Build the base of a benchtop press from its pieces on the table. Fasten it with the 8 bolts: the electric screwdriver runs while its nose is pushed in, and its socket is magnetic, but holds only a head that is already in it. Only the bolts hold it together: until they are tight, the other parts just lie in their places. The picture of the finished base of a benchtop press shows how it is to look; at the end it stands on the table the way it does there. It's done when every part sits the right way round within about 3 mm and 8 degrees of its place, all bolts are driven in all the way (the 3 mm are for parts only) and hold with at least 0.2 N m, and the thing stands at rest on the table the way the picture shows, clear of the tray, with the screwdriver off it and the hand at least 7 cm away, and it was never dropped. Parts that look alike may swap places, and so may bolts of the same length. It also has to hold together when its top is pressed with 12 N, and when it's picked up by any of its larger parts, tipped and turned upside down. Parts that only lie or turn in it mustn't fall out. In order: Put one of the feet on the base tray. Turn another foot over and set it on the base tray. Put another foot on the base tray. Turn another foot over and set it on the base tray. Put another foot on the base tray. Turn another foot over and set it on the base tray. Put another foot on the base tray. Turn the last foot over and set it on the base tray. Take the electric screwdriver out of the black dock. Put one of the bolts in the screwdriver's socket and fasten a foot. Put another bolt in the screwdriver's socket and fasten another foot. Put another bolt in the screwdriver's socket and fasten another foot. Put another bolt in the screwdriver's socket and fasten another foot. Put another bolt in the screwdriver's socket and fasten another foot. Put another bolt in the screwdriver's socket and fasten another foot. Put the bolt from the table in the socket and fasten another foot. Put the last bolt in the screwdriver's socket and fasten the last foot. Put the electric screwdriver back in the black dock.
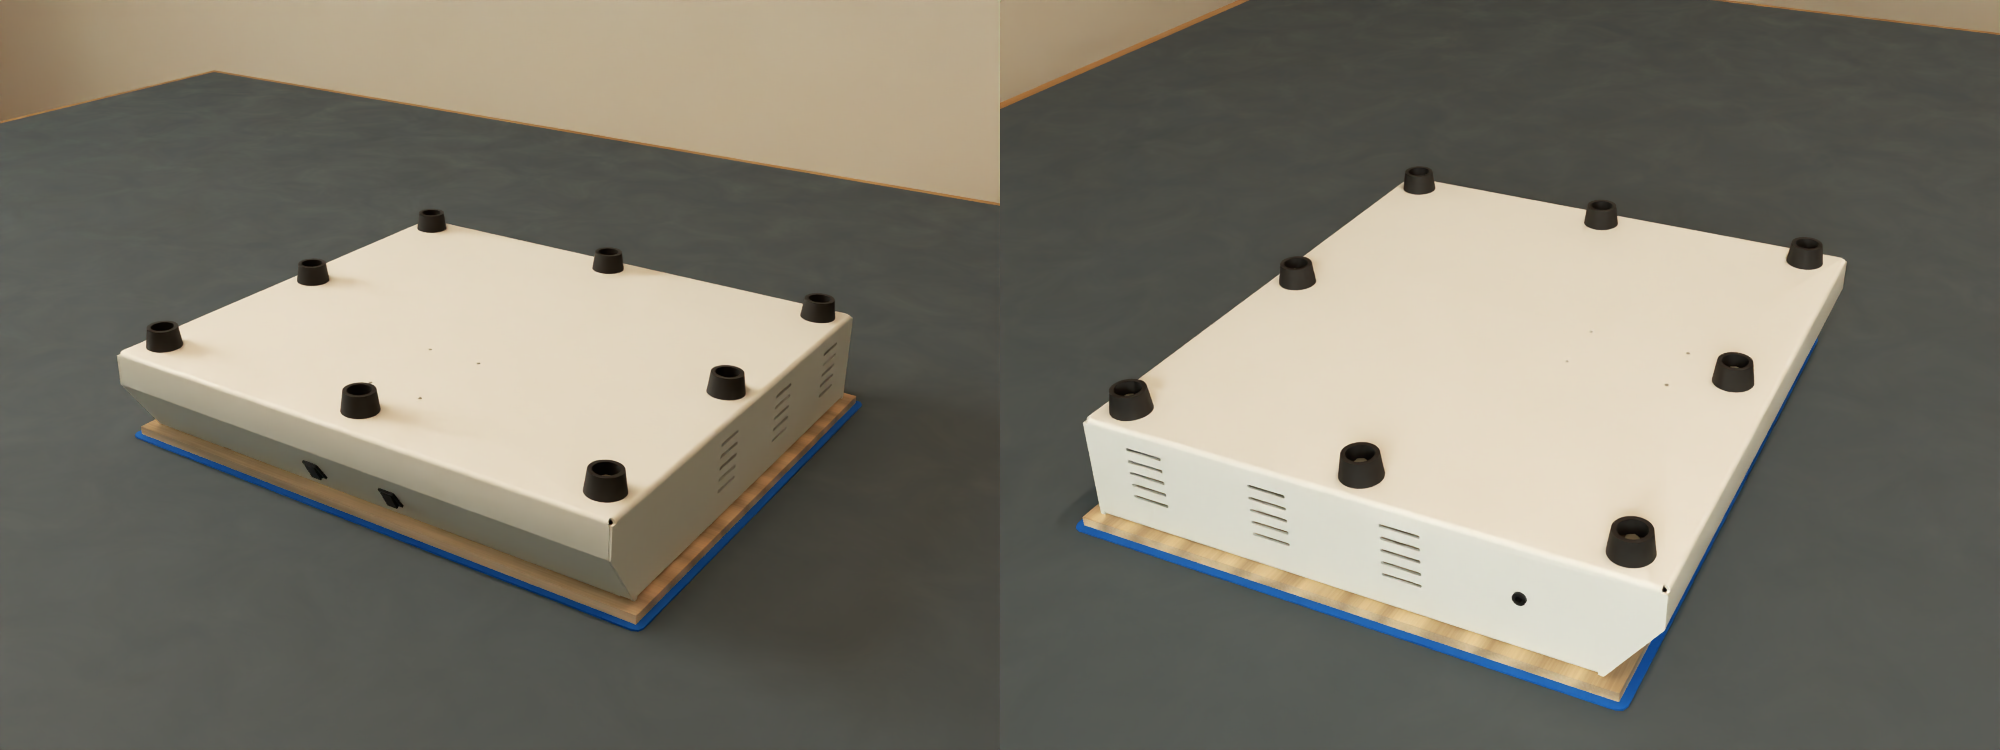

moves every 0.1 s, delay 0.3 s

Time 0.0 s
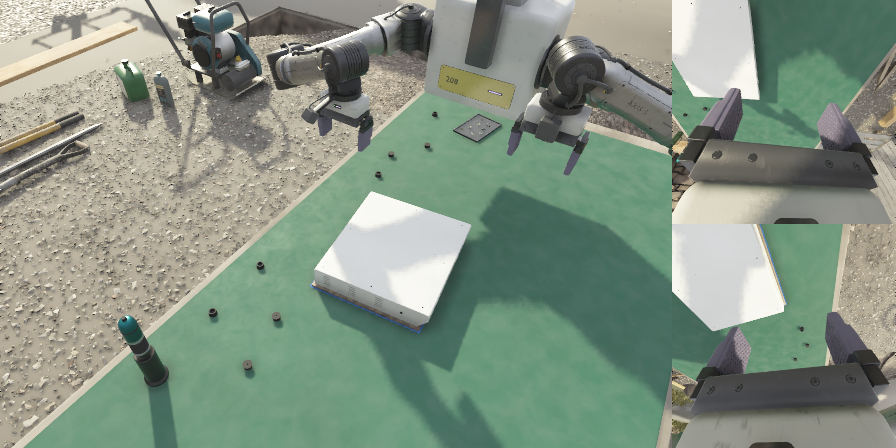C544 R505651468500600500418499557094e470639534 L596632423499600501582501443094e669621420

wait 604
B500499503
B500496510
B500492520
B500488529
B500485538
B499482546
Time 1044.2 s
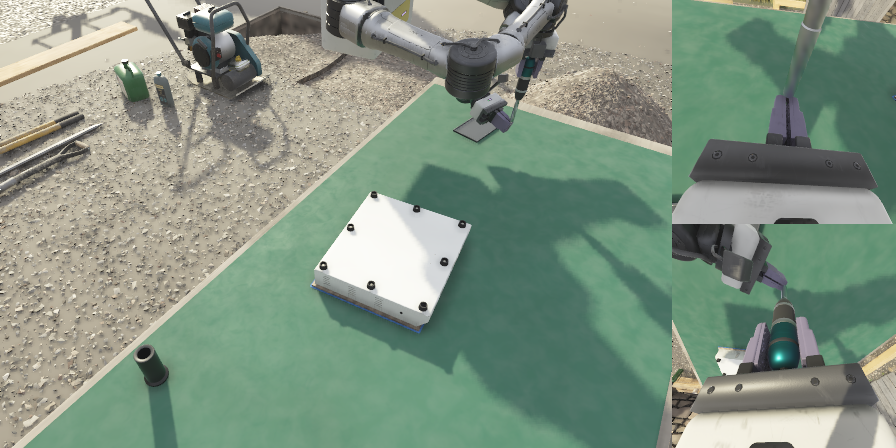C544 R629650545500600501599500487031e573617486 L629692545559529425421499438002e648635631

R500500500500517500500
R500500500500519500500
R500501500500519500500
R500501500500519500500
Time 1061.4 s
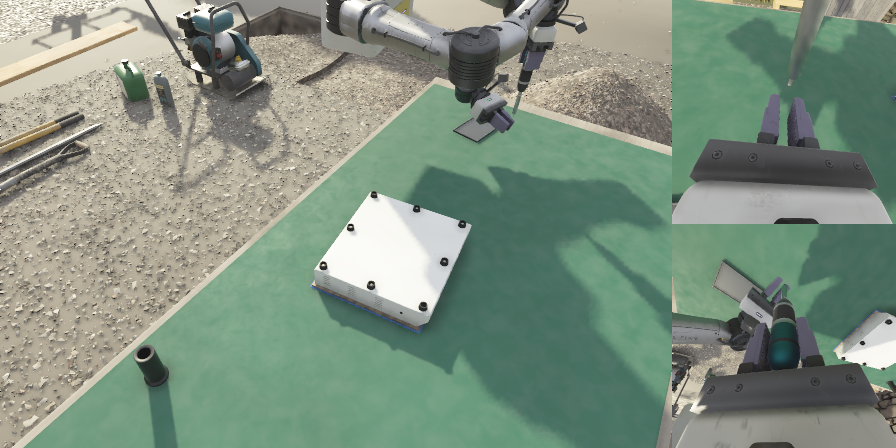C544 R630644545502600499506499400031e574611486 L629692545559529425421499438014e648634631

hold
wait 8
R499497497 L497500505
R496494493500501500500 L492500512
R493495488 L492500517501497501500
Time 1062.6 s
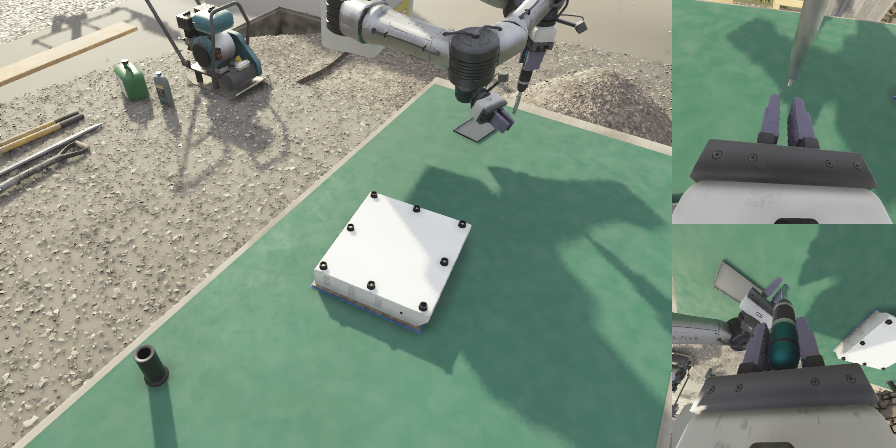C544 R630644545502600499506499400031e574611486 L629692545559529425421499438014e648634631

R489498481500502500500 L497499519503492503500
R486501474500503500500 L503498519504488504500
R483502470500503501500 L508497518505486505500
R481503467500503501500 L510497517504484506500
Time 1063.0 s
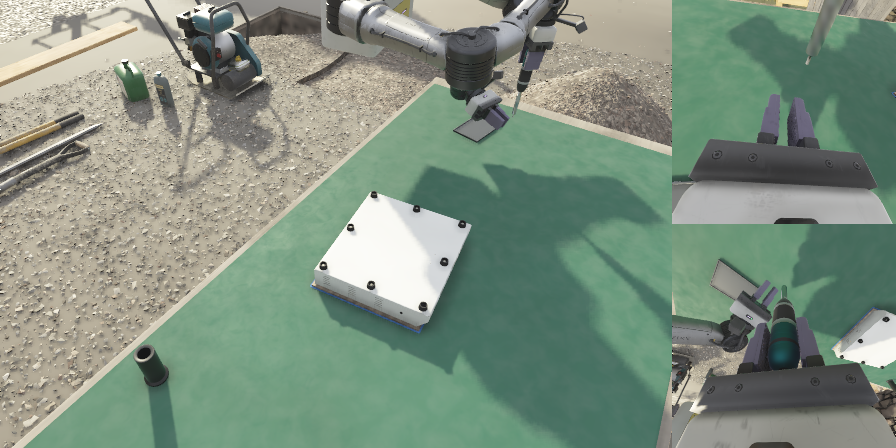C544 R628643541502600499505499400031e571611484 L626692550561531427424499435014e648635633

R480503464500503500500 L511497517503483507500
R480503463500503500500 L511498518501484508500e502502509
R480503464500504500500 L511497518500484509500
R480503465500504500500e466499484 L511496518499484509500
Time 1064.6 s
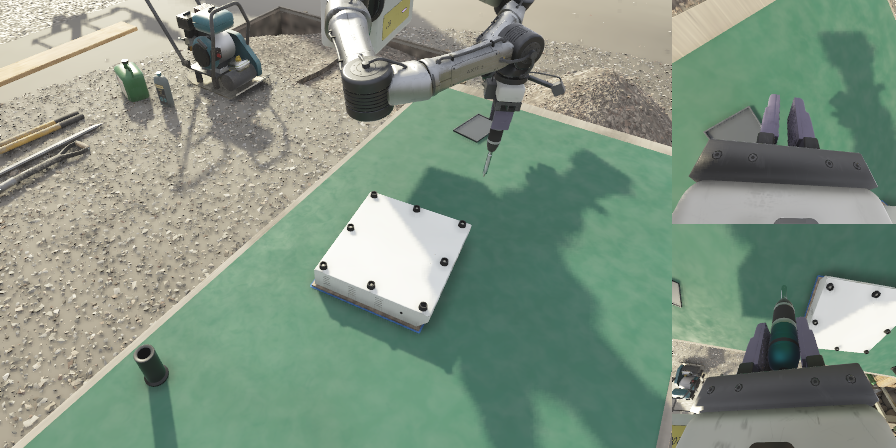C544 R594649479502600499484500401031e517614459 L642687582571570492512476404014e649641656

R479502465500504501500 L509497516497485509500
R480502465500503501500 L509497516497485509500
R481503464500503500500 L508497517497485509500
R481503464499504500500 L508496517497485509500e501495515
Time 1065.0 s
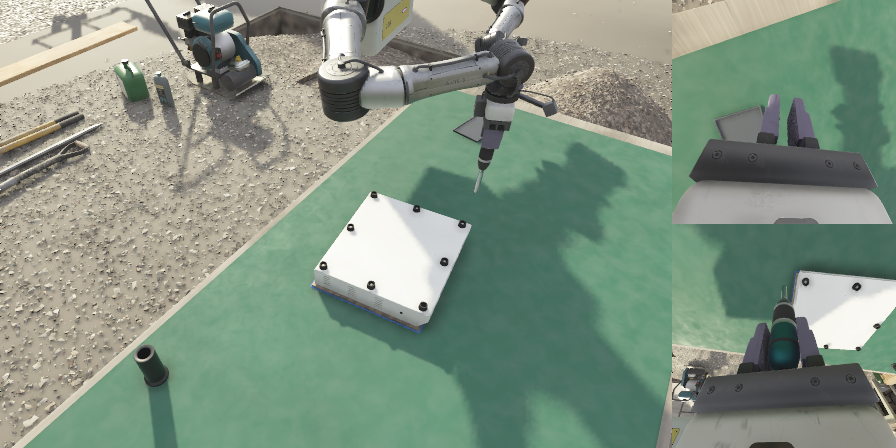C544 R586651464502600499478500402031e505614459 L646685590561579503537475410014e649642663

R480503464499504500500e484496502 L508496516497484509500e504489514
R480502464500503500500 L508496515497484509500
R480502464500504500500 L508496516497485509500e499493516
R480504465500504500500 L507498516497485509500
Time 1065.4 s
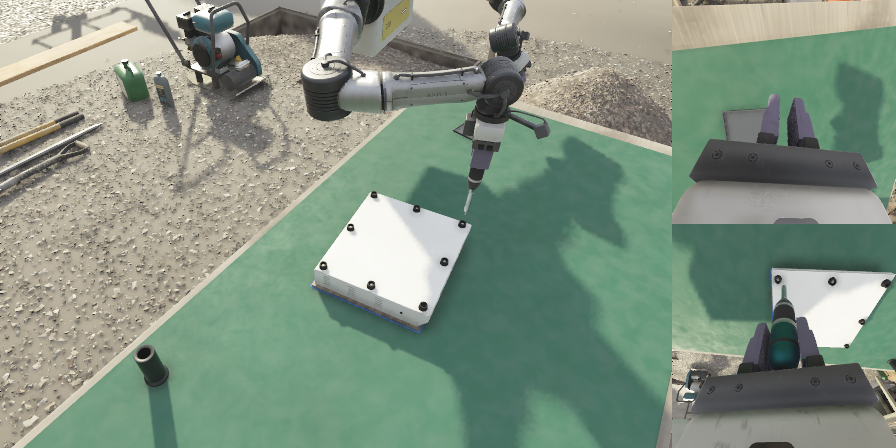C544 R577653448501600499473499404031e497614459 L649684597548587512560478423014e648641670

R480504464500503500500 L508497516497485509500
R480503464499503500500 L507497515497485509500
R480502464499504500500 L507496515497485509500
R480502464500504500500 L507496515496485508500
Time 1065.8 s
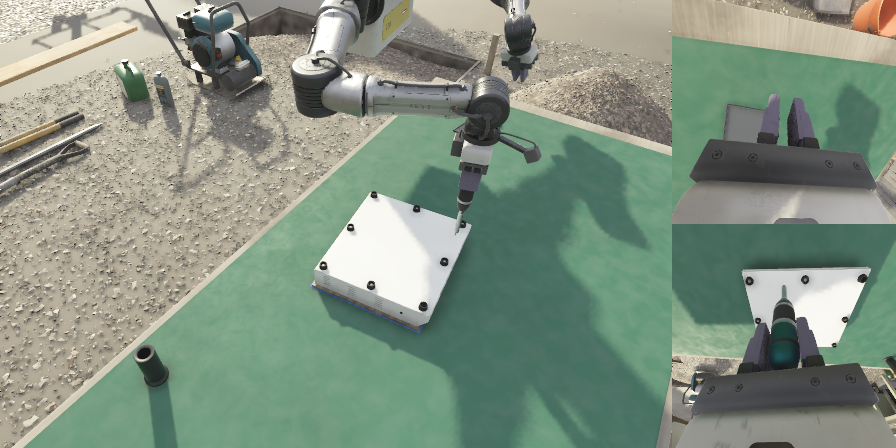C544 R569654432501600500468500405031e492613460 L652683605532593517579484441014e648638677

R480503464500504500500 L508496515495484507500
R480503465499503500500 L508496515495484507500
R480503465499503500500 L508496515495484507500
R481503466500504500500 L508496515494484505500
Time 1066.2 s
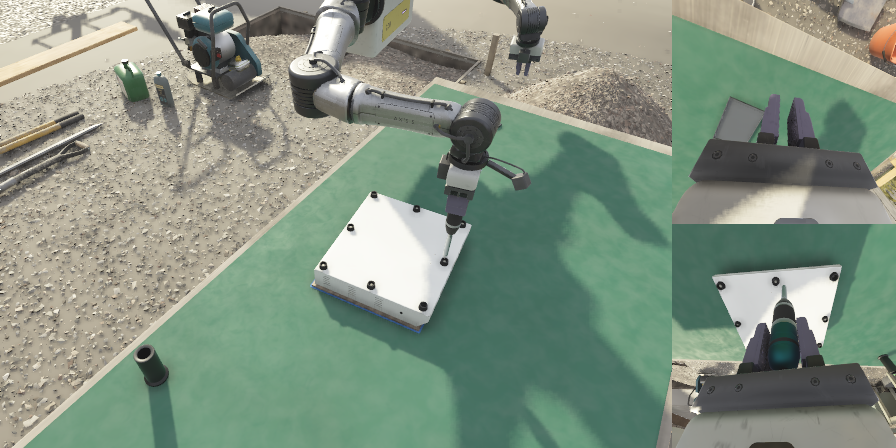C544 R560656416501600500463500407031e491613460 L655681612515597516592492461014e646637685

R484503468500503500500 L508496514493484504500
R487504473499502501500 L508496513493486503500
R489505478499502501500 L508496511494488502500
R493507486500502500500 L506497508495490501500
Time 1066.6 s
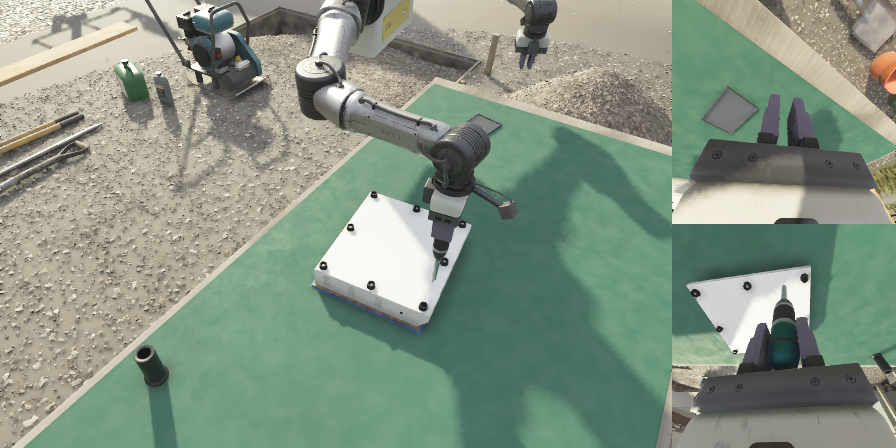C544 R551657400502600500458500409031e494614460 L658679618503599510599498486014e644636693

R497508493 L504499506496493501500
R500506498 L502499503498496500500
R500502500
hold
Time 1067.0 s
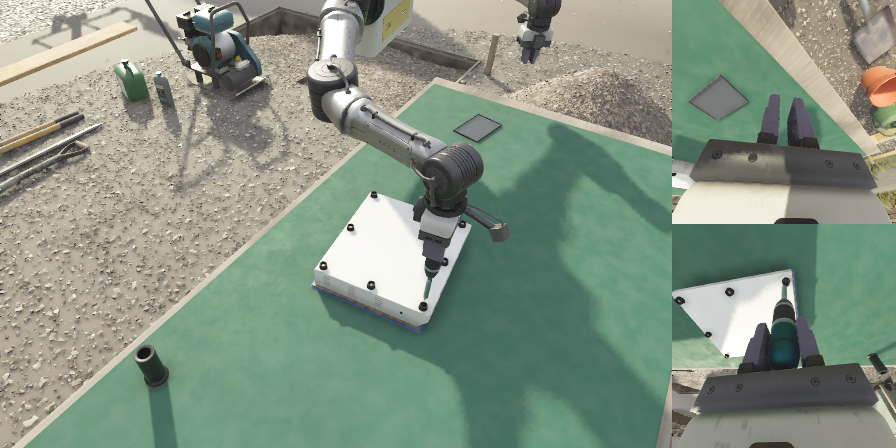C544 R547660392501600500455500411031e500615459 L661678623500600501600500503014e640635700

hold
hold
hold
hold
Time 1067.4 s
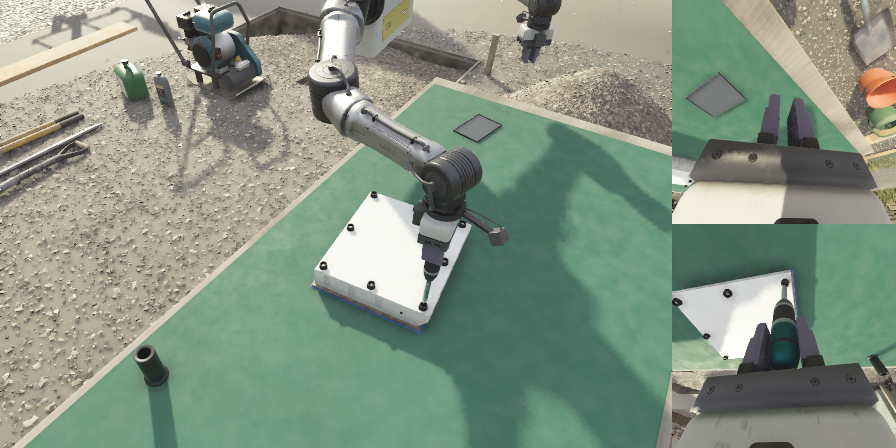C544 R547662392501600499455500410031e500616459 L662678623500600500600500505014e640634702

hold
hold
hold
hold
hold
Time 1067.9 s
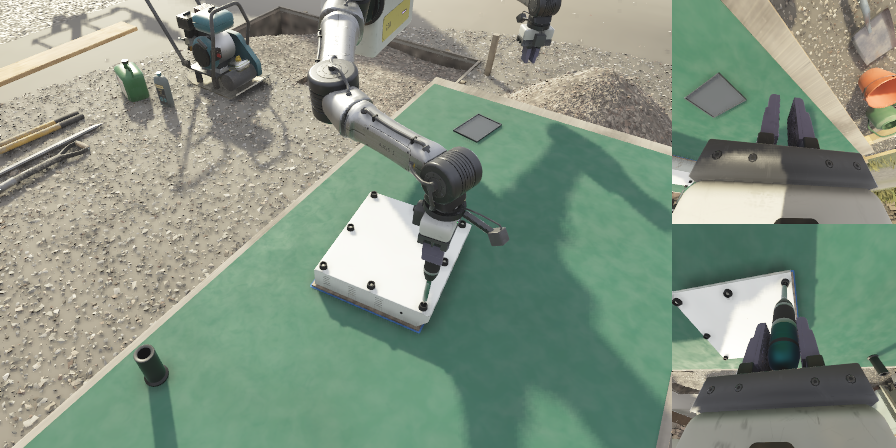C544 R547662392501600499455500410031e500616459 L662678623500600500600500505014e640634702

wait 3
R500500499
R500501498
R500502498
R500503498
R499503499
R499502500e499497500
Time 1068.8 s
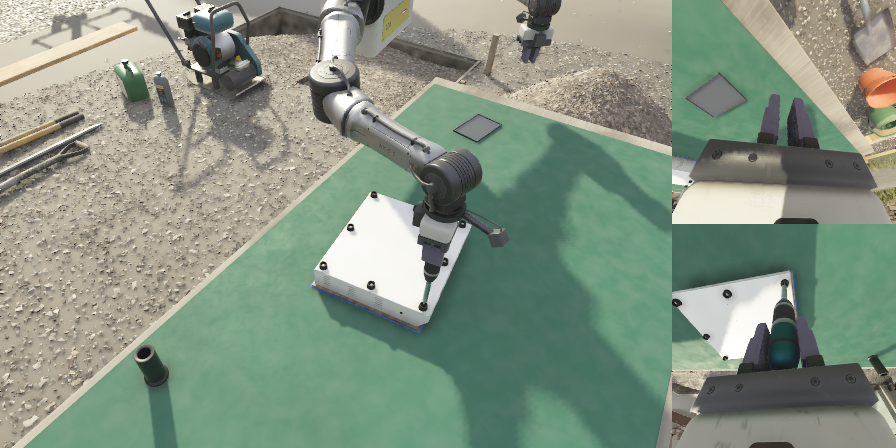C544 R547662392501600499455500410031e500616459 L662678623500600500600500505014e640634702

R500501500
R500501499
R500502500
R500501500
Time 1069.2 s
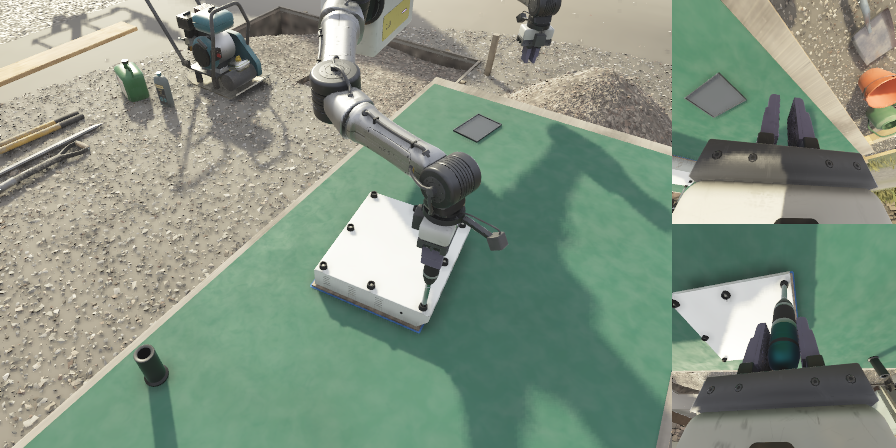C544 R547664391501600499455500410031e501616459 L662678623500600500600500505014e640634702

hold
R500501499
hold
hold
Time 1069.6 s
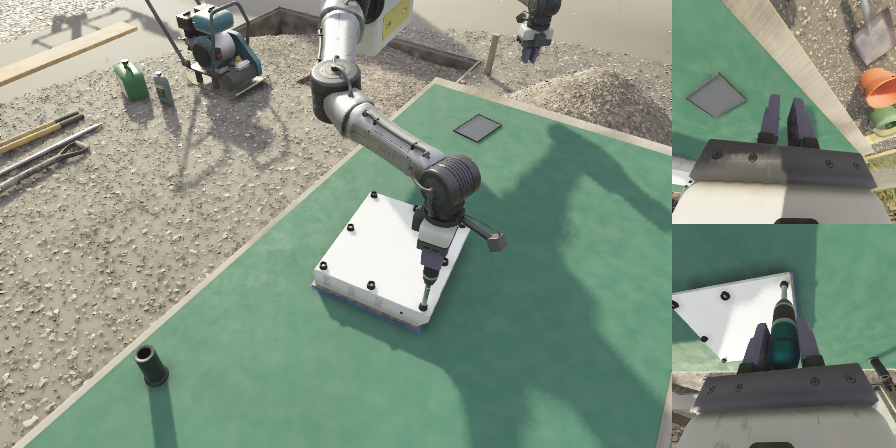C544 R547665391501600499455500411031e501616459 L661678623500600500600500505014e640634702

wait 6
R500499500
hold
hold
R500499500
hold
hold
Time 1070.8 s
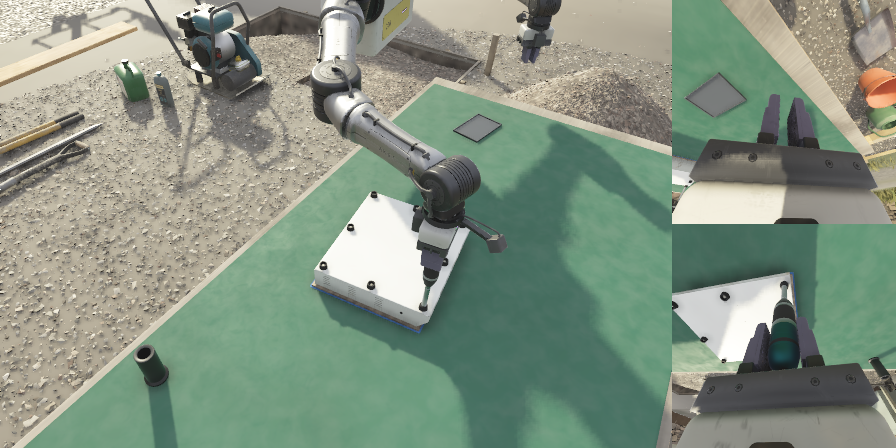C544 R547665391501600499455500410031e501616459 L662678623500600500600500505014e640634702

R500500500
R500501500
hold
R500500500
R500500500
hold
R500500499
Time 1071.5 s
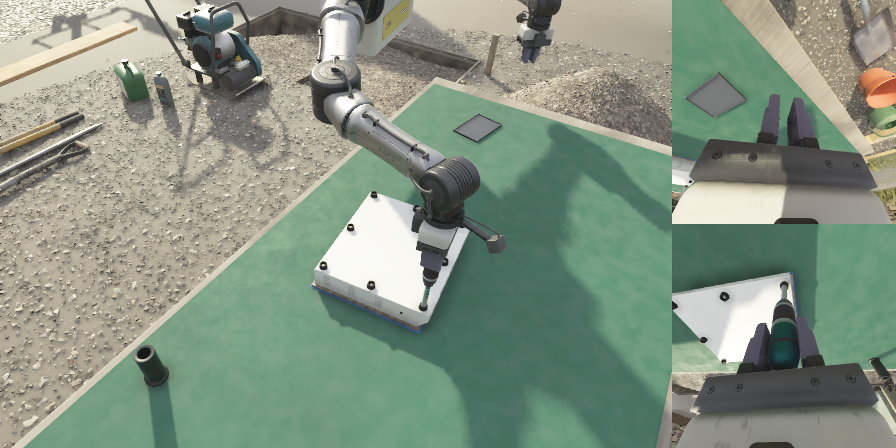C544 R547666392501600499455500410031e501616459 L662678623500600500600500505014e640634702

hold
R500500500
hold
hold
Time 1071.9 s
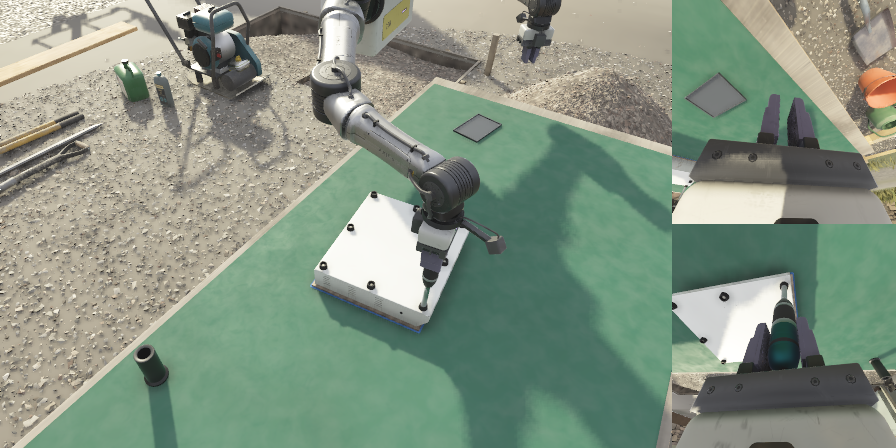C544 R547666391501600500455500411031e501616459 L662678623500600500600500505014e640634702

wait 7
R500501500
R500502500
R500503500
R500504501
R500505501
R500505501
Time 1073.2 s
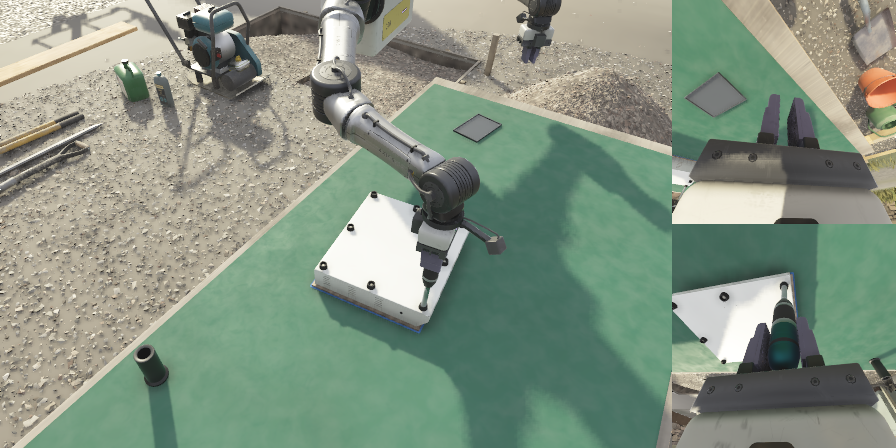C544 R547666391501600500455500411031e501616459 L662678623500600500600500505014e640634702

hold
hold
R500504501
hold
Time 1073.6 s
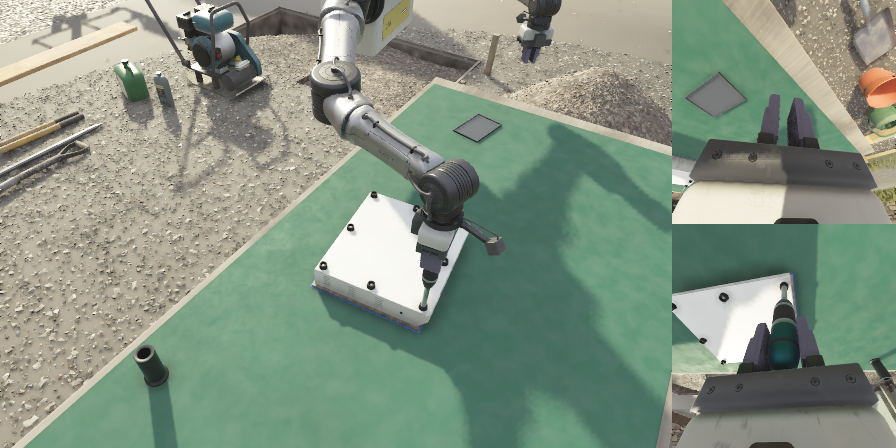C544 R547667391501600500455500411031e501616459 L662678623500600500600500505014e640634702

R500504501
hold
R500504501
hold
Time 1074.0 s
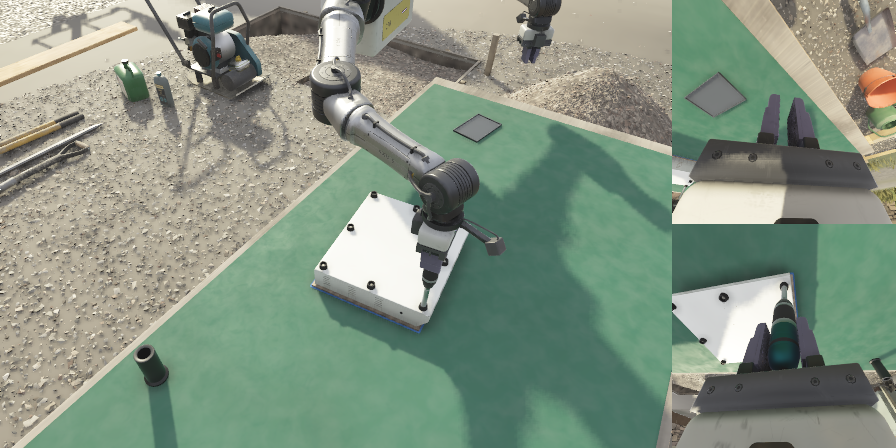C544 R547667391501600499455500411031e501616459 L662678623500600500600500505014e640634702

R500505501
hold
hold
hold
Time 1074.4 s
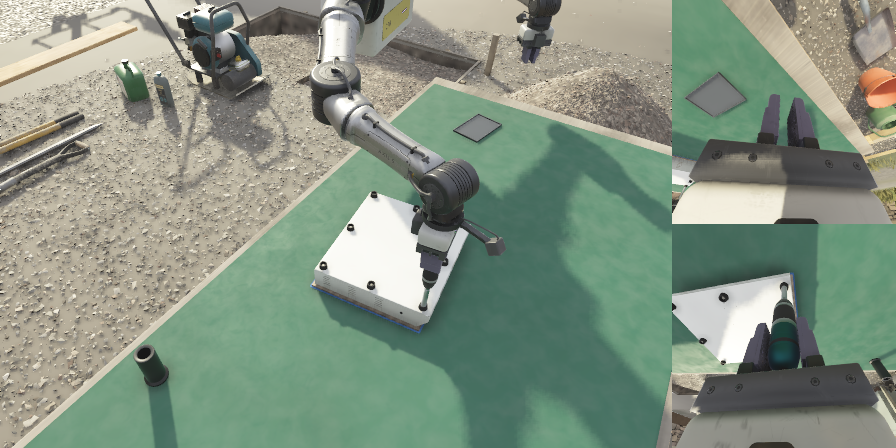C544 R547667392501600499455500411031e501617459 L662678623500600500600500505014e640634702

hold
hold
hold
R500505501
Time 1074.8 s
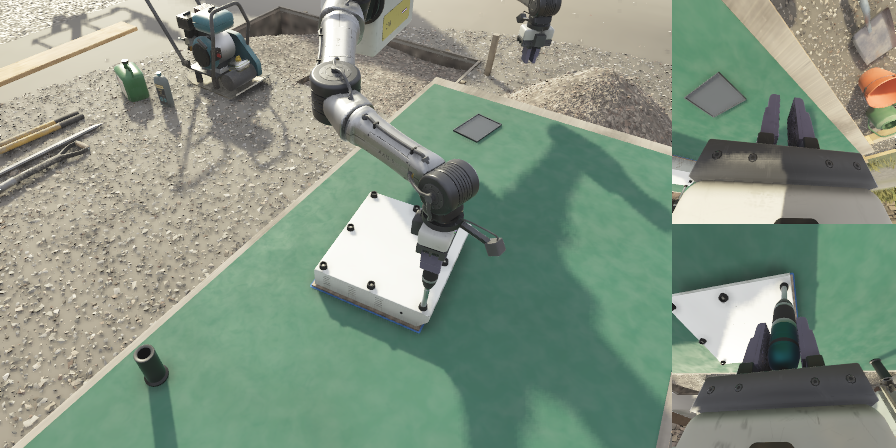C544 R547667392501600499455500411031e501617459 L662678623500600500600500505014e640634702

hold
hold
hold
hold
